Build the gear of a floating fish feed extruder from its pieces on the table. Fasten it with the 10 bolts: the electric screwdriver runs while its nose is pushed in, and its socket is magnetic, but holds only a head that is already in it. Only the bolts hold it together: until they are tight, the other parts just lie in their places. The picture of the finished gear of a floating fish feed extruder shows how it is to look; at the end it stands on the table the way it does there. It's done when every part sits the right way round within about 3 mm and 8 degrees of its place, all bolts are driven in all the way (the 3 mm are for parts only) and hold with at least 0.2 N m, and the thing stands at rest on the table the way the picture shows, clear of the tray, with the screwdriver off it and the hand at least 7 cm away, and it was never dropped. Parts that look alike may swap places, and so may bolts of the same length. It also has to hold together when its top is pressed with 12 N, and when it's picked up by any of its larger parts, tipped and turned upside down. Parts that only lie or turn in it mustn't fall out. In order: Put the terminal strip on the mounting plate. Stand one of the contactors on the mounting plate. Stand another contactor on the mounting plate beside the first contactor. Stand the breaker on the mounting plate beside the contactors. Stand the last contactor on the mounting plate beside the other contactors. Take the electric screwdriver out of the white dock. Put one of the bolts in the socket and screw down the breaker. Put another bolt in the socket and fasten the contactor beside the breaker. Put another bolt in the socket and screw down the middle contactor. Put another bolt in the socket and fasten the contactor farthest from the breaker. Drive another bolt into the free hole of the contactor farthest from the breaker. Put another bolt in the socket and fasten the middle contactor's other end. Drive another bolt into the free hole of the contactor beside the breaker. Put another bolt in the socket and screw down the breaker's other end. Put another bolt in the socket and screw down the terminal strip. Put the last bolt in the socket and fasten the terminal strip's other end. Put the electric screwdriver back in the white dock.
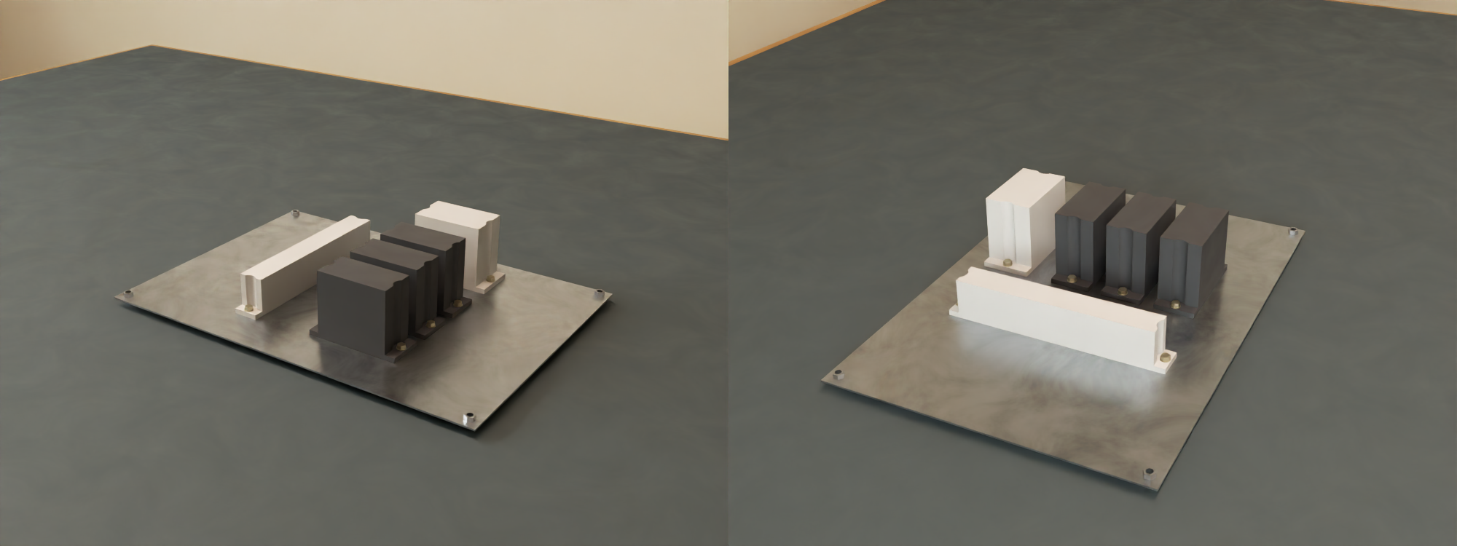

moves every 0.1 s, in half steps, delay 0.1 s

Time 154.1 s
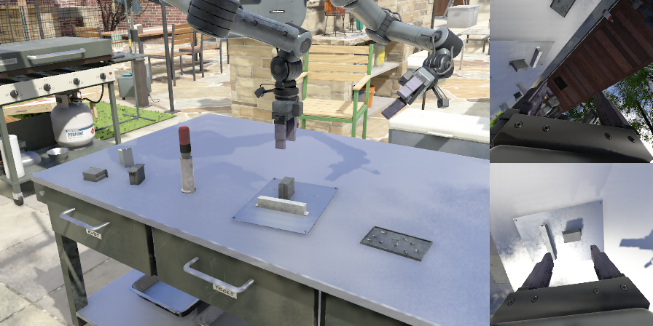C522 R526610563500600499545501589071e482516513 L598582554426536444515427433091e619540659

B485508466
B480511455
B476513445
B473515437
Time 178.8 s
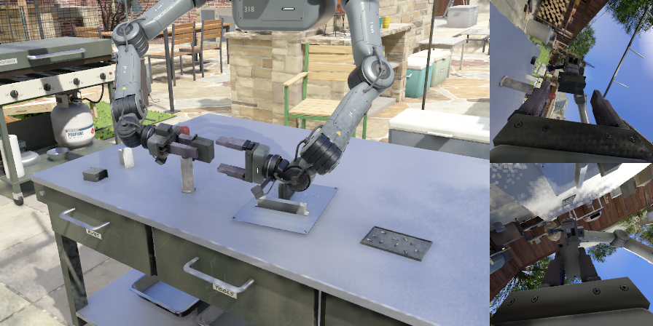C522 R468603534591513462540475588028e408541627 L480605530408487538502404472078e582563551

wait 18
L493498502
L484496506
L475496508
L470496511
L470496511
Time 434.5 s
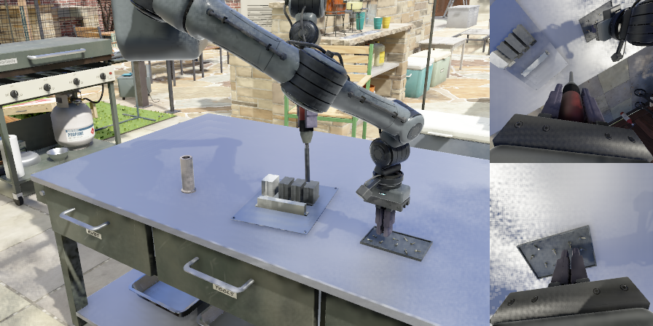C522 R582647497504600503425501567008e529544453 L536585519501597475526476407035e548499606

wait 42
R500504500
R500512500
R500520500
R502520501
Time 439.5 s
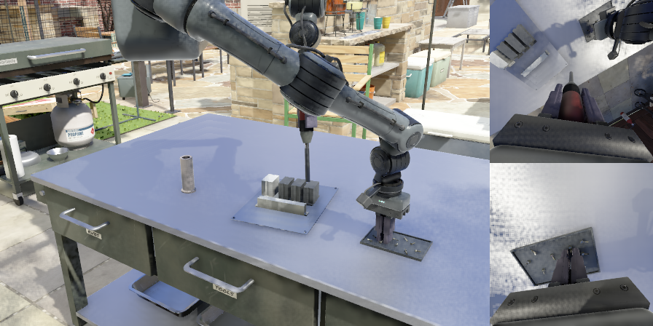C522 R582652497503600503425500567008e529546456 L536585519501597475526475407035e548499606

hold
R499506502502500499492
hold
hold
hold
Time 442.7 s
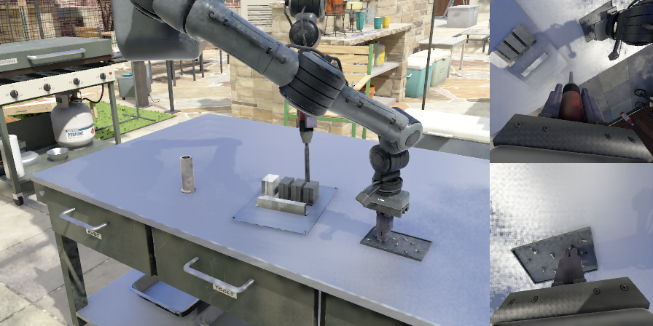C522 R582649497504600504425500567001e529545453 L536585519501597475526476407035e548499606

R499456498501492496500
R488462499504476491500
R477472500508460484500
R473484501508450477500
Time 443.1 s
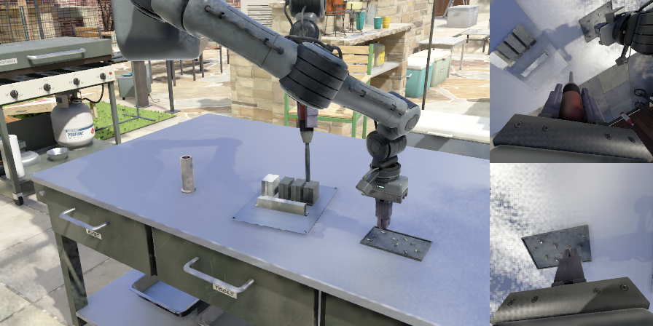C522 R580640497510599508415504553001e527539443 L536585519501597475526475407035e548499606

R472492503507446473500
R472496503508446471500
R473496501506446470500
R473494501502448468500
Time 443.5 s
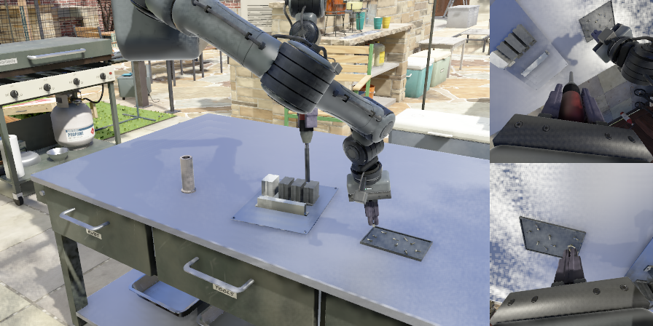C522 R573639497525595521404523514001e518537429 L536585519501597475526475407035e548499606

R473494501499448465500e461486452
R470496503497448464500
R470494503498450462500
R471494501494452461500
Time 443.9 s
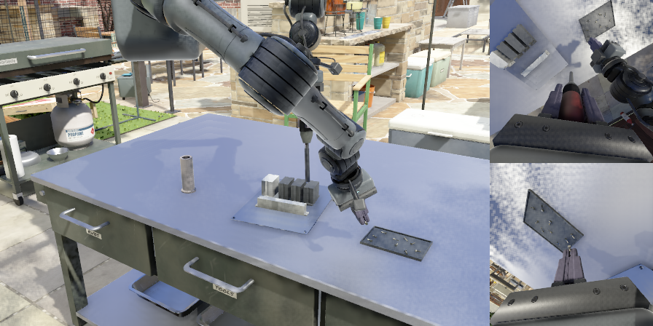C522 R567638498540586532415548477001e509535420 L536585519501597475526475407035e548499606

R471494499492454459500
R471492501490454458500
R469492500489456456500
R471492501487460455500e474504487
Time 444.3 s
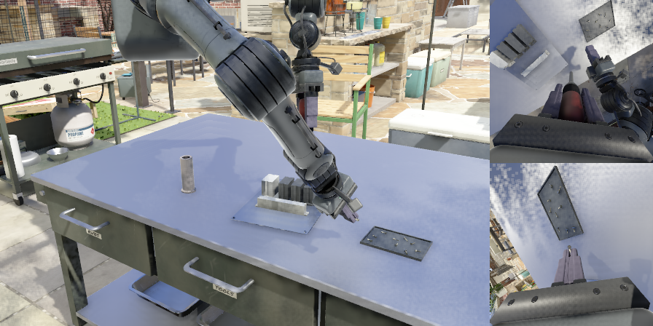C522 R560636498552574542448567448001e501535415 L536585519501597475526475407035e548499606

R469492500484462452500
R471490501482462452500
R469490500482464452500
R469490500480468449500
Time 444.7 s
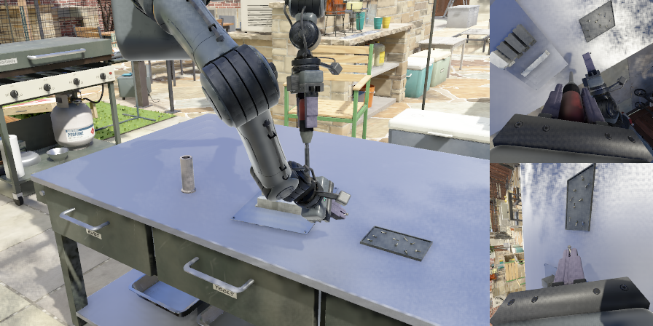C522 R553634498563559550491570429001e496538413 L536585519501597475526476407035e548499606

R469490498478470449500
R469490500478472449500
R469490500477474446500e475534508
R469490498475478446500
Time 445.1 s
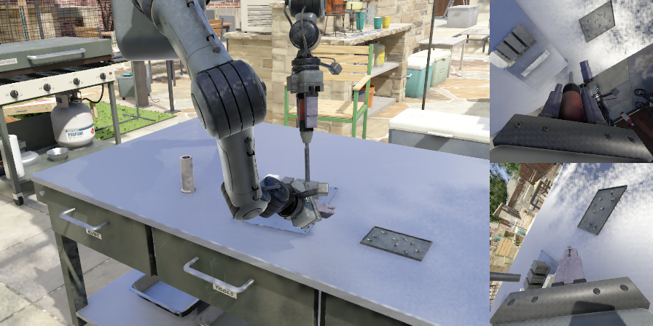C522 R546632497571541556532552421001e491544414 L536585519501597475526476407035e548499606

R469490498475480446500
R469488498475482446500e472536511
R469488498473486445500
R468490498473488445500e472538520
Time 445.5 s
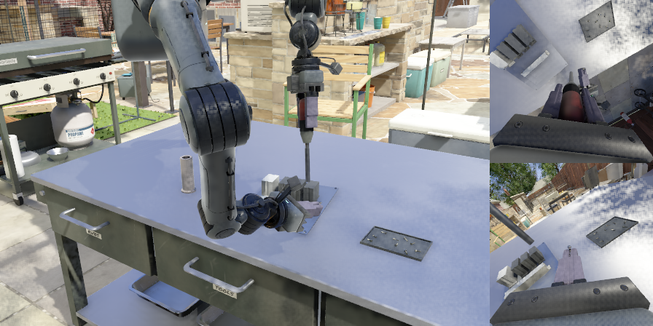C522 R538629497577522560558516420001e486551417 L536585519501597475526476407035e548499606

R478490505474492448500e472538521
R496494515477496455500e475540524
R511496521484498467500
R523500521492498483500 L502498501
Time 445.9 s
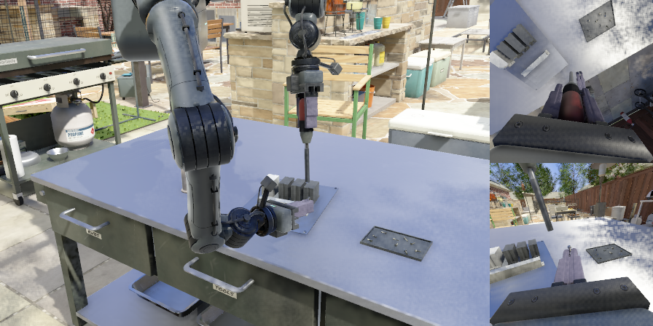C522 R536628500579506561561482423001e481559422 L536585519501597475526476407035e548499606

R525500515
R513500506
hold
hold
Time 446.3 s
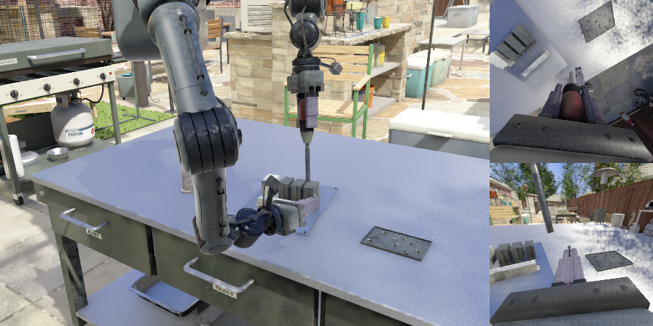C522 R540628501579505562561480424001e482560423 L536585519501597475526476407035e548499606

hold
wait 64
L501500496
L506502487
L509506475
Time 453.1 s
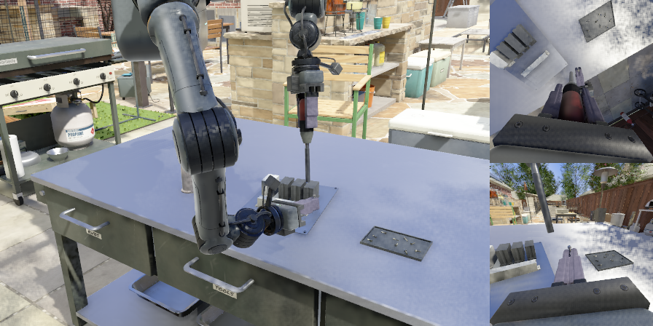C522 R539628502579505562561480424001e482560423 L536585518501597475526476407035e548500605

L512510470501500498500
L512512470
L508512479
L501512488
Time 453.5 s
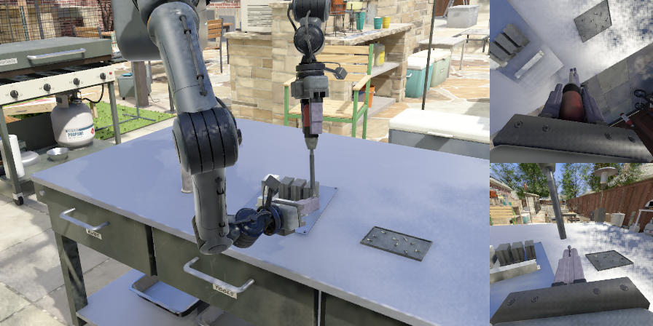C522 R539628501579505562561480424001e482560423 L538588512502597475526476407035e548501599

L500510494
L499508496
L499506498
R502500501498500501500 L497504497
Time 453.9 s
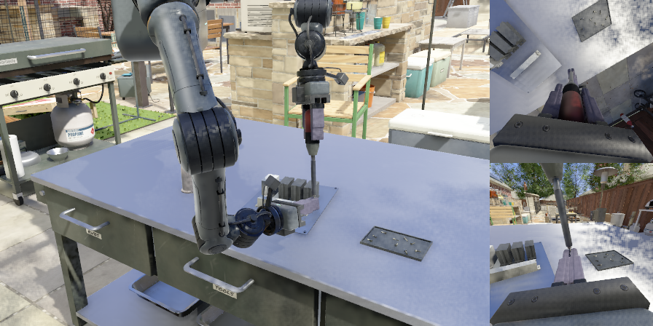C522 R539628501579505562561480424001e482560423 L538591511502597476526476407035e547503597

R502500501494502509500 L498502499
R501498498488504515500 L500498500498500501500
R499498496484506521500
R497498495481508524500
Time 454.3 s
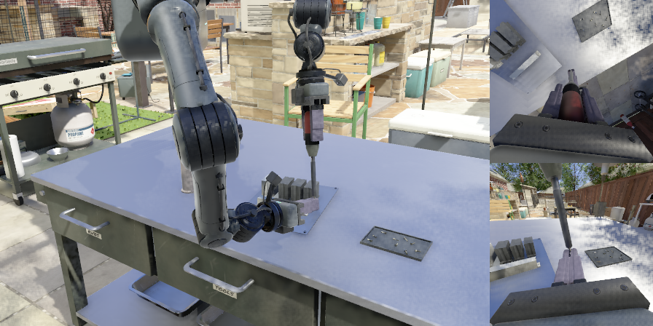C522 R539628501579516559561480424001e483555418 L538591511503597475526475407035e547503598

R497498497479508525500
R496498499482506522500 L498500499499490504500
R498498499491502512500 L498500499498452514500e499512502
Re497494497 L500500500498414524500
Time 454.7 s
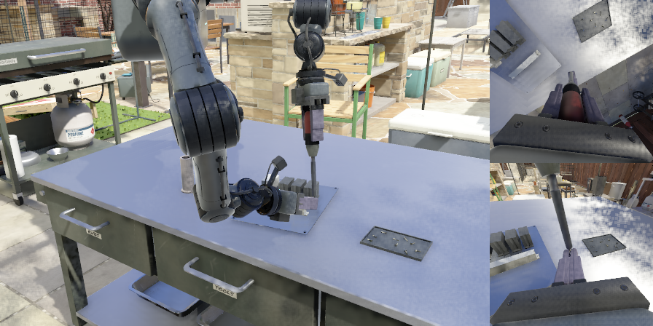C522 R538628500577538551561479423001e484547414 L538591511503597475535476409035e547504598

R501500502500500500500 L500500500497398528500e500534508
L498500501496396530500
L500496500497396528500
L501500498497396528500e497522503
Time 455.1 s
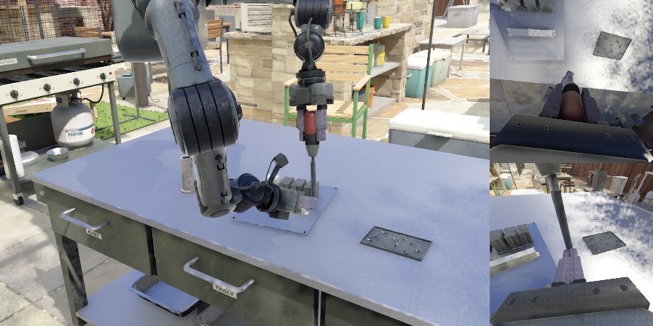C522 R538628501577539551561479423001e483548413 L538591511502597476592489462035e547512599

L500502500497394528500e499504502
L500500500498408524500
L500500500499462510500
L501500498499510498500
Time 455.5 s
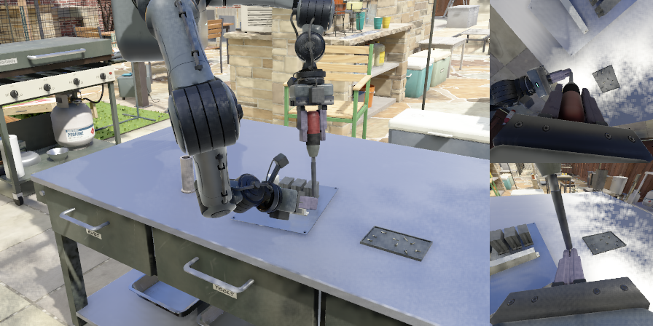C522 R538628501577538551561479423001e483548413 L538591511501597476595507530035e547514599

L501502498499516496500
hold
hold
hold
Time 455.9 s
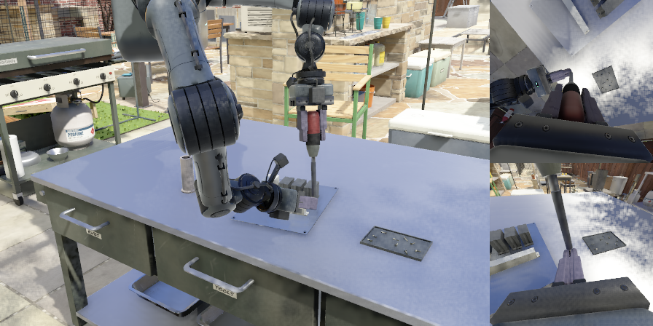C522 R538628501577539551561479423001e483548413 L538591511501597475597505522035e547513599

hold
hold
hold
hold
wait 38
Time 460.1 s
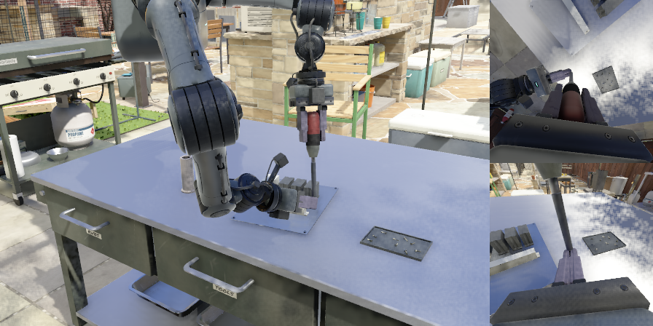C522 R538628501577538551561479423001e483548413 L538591510501597475597505522035e547513599

hold
R500502500500500500514
R500502500500500500509
hold
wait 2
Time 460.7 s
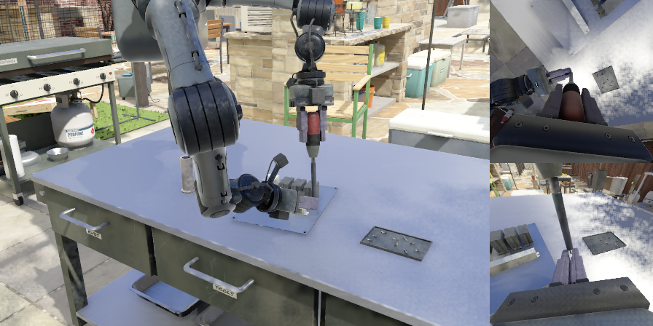C522 R538628501577538551561479423010e483548414 L538591510501597475597505522035e547513599

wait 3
L502498501
hold
L502496501
L499486504
L498474508e503468505
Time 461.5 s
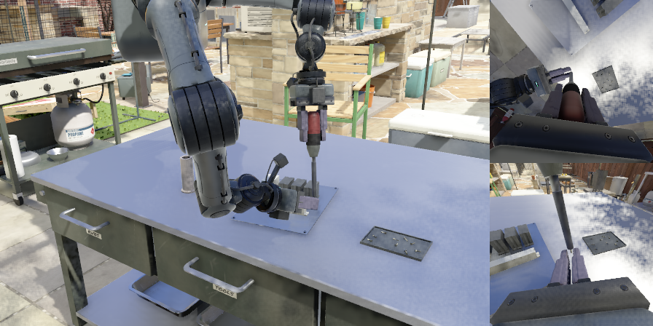C522 R538628501577538551561479423010e483548414 L538590511501597475597505522035e547513600

R491494494 L496470522500504500500e504450516
R481488485501502504500 L493476542502510499500
R494496490505506520500 L488492563503516497500e501480550
R520508501510514540500 L483508580505522497500
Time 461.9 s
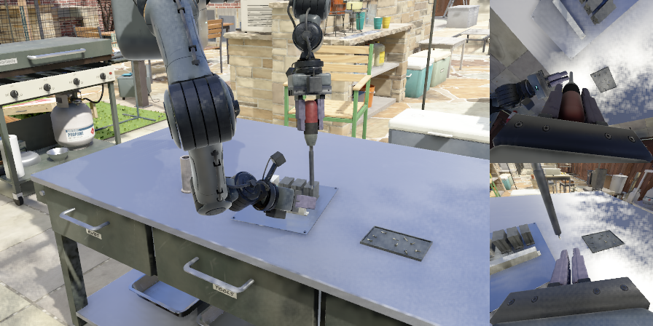C522 R536627498575543550560485422010e482545412 L536586519501597476599503515035e548505607

R544514512513520551500 L482516590507524498500
R554516516512522555500 L480514592507524498500
R555520512510526556500 L478512591505526497500
R553522512508530556500 L480512592505526497500e482492576
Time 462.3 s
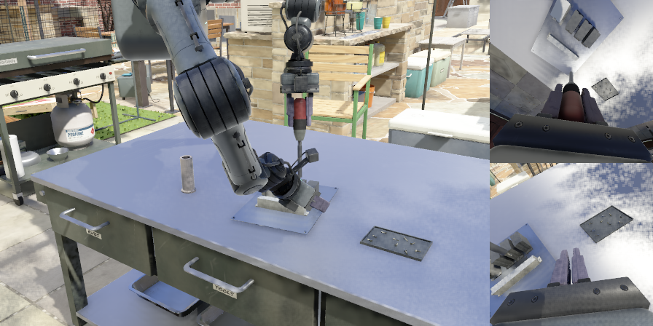C522 R547631501561566543545515412010e490540411 L532589540499598481600500496035e546505624

R555522512505532553500e566492526 L481512594507526498500
R557520511503536552500 L482512592506526500500e474494574
R554522508499538551500e577510547 L479514594506526500500
R555520510497540549503 L483510595505526497500e462494581
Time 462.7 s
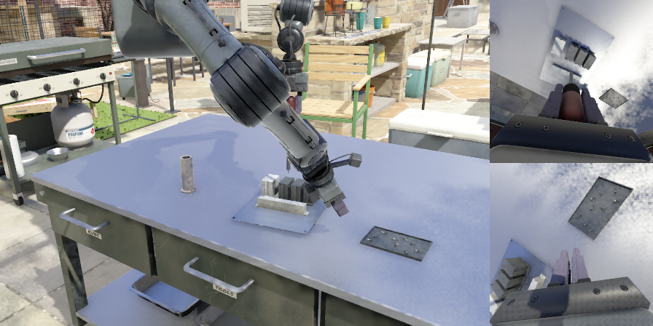C522 R560635504542586531511529405010e505538420 L527592561497599485597499476035e540504641

R551524511495542548503e580520573 L480516598504524499500
R553520512492542547503 L480516592504524499500e450498578
R552524507488544546503e577518601 L481532572502520501500
R554520508487546542496 L490544545499512502500e469522539
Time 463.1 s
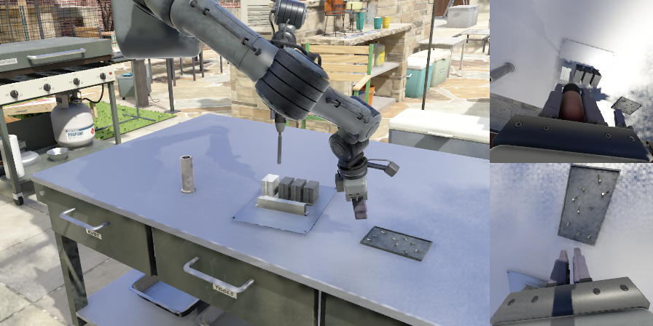C522 R573639506517597516471521407013e522541438 L523597580496599489591499459035e529506658

R546526506483542539500e563514620 L492556521499506504500
R541522509483536533500 L497550503496502501500
R527526507489524520505e535494602 L500546500
R507530504494510509500 L498538501
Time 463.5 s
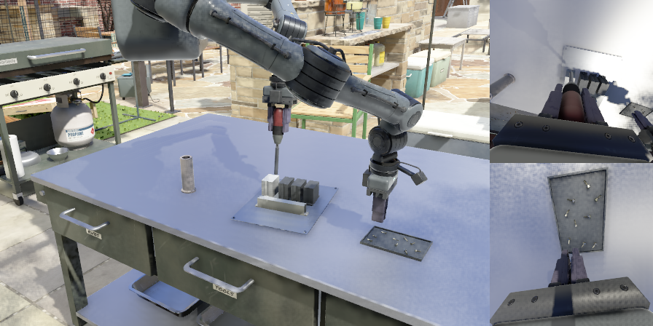C522 R582645508496600504444502417007e533543463 L522609583494599487590500456035e527512660

R499520498 L497520497
hold
hold
hold
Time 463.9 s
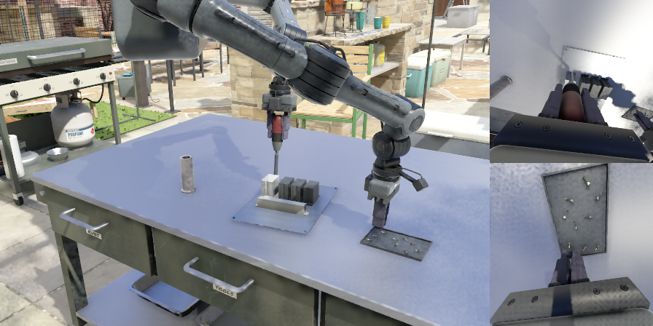C522 R582647507495600503443500418008e533543466 L522612583494599487590500456035e527514660

hold
hold
hold
hold
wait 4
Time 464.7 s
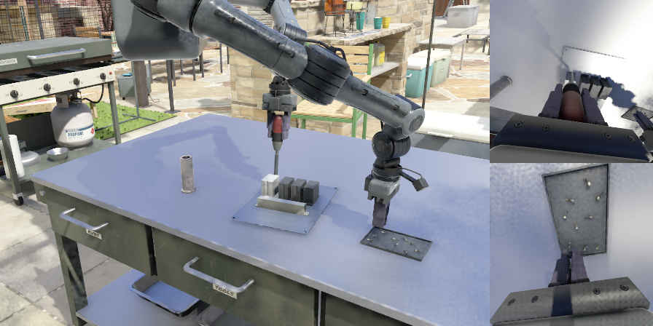C522 R581647507496600503443500418008e533543466 L522612583494599487590500456035e527514660

hold
hold
hold
hold
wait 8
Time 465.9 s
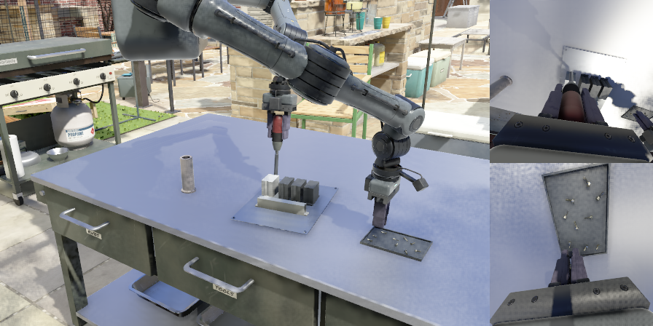C522 R581647507496600503443500418008e533543466 L522612583494599487590500456035e527514660

hold
hold
hold
hold
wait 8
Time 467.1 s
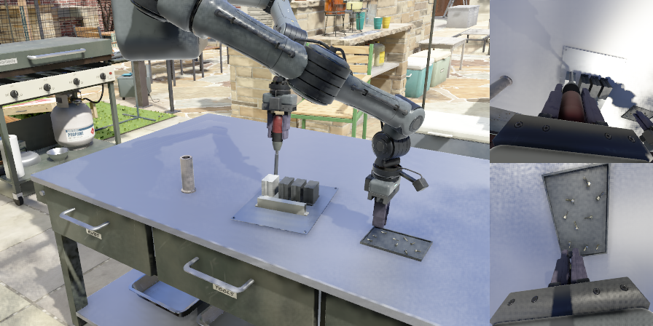C522 R581647507496600503443500418008e533543466 L522612583494599487590500456035e527514660

hold
hold
hold
hold
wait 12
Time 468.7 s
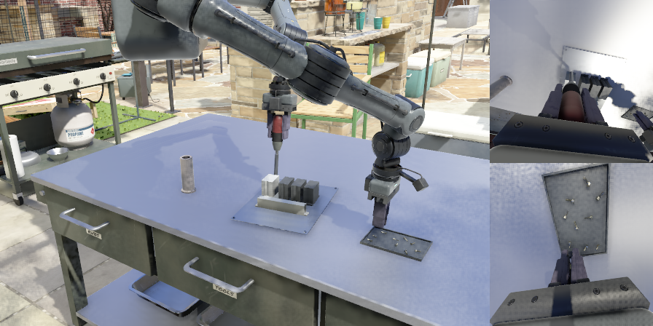C522 R581647507496600503443500418008e533543466 L522612583494599487590500456035e527514660

hold
hold
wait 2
L499502496
L496506491
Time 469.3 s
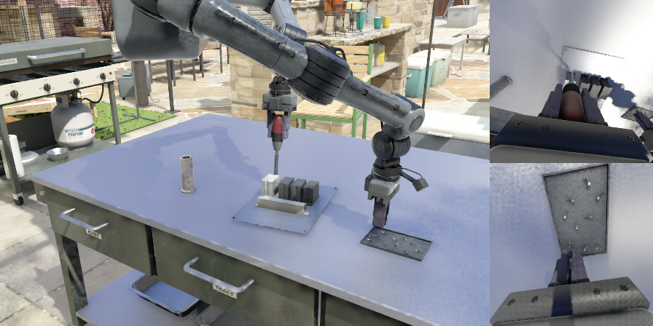C522 R581647507496600503443500418008e533543466 L522612583494599487590500456035e527514660

L497506489
L498502491
L499502496
L501502498
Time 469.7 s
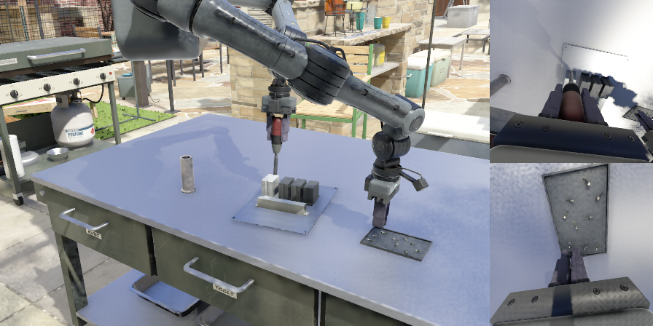C522 R582647507496600503443500418008e533543466 L521614581494599487590500456035e528516658

L501504498
L500504500
L499502502
L501500504
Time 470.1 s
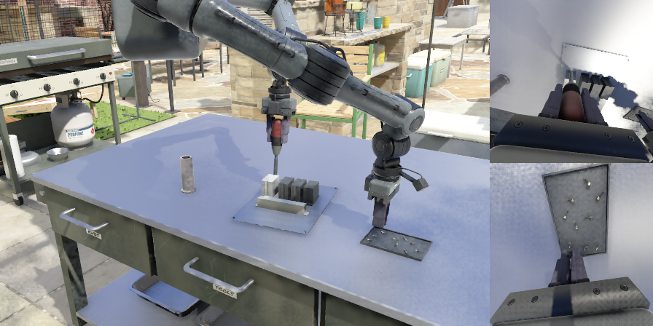C522 R581647507496600503443500418008e533543466 L521615581494599487590500456035e528516658

L503500505
L503500505
L502498501504500499500
L498498491509500496500
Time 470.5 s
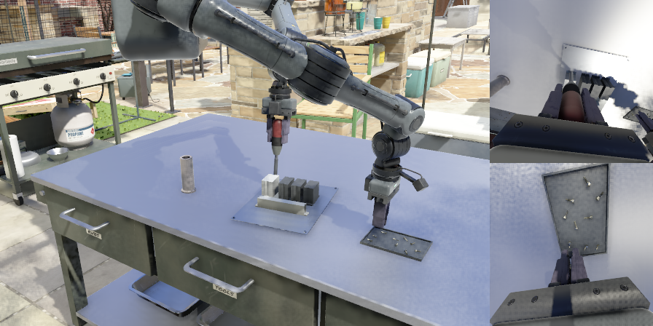C522 R581647507496600503443500418008e533543466 L521615581493599487590500456035e528516658

R502500501 L495500486512500493500
L495500488512500493500
L498498493507500496500
L501498498
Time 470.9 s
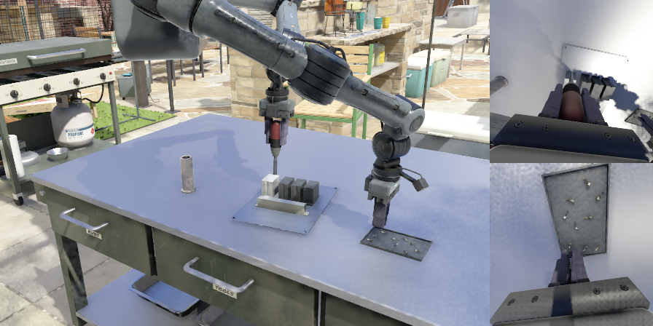C522 R582647507496600503443500418008e533543466 L520615578497600494590500456035e534517649

hold
hold
hold
hold
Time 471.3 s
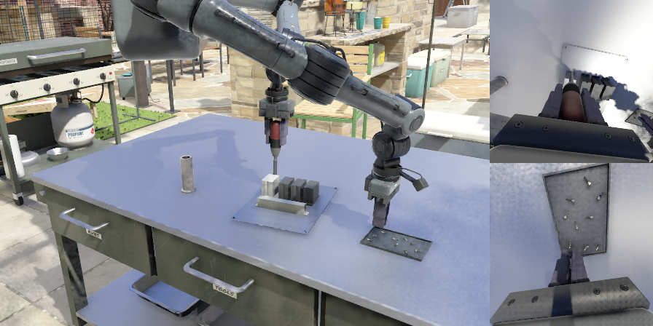C522 R582647507496600503443500418008e533543466 L520615578497600494590500456035e534517649

hold
hold
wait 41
R500504500500502500500 L500500500502500499500
R500512500 L500502500
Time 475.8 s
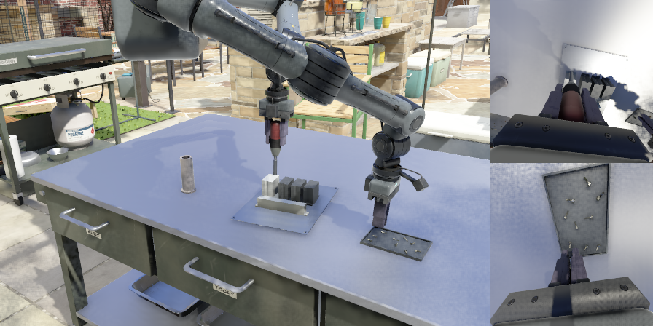C522 R582648507496600503443500418008e533544466 L520615578497600495590500456035e534517649

R500516500500502500500 L500504500502500499500
R501516502 L500506500
R501514502 L500506500
R499514502 L502508501
